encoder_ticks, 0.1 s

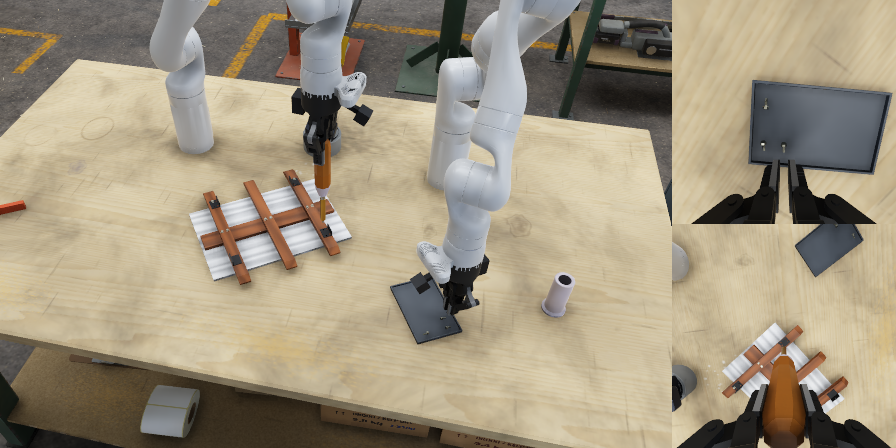R joints 71 28 23 81 -11 74 36, 330 80 261, 0 0 -100, 99 -12 0, 30. L joints -19 39 -19 109 21 35 41, 485 375 49, 0 0 -100, -82 -58 0, 8. Camera 1254 307 1014, -69 -15 -71, -21 98 0
2857,2363,2313,2964,1925,2891,2459,30,1830,2494,1830,3288,2292,2450,2516,8

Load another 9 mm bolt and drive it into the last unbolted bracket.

2856,2366,2310,2971,1923,2881,2460,0,1831,2494,1830,3288,2292,2450,2516,9
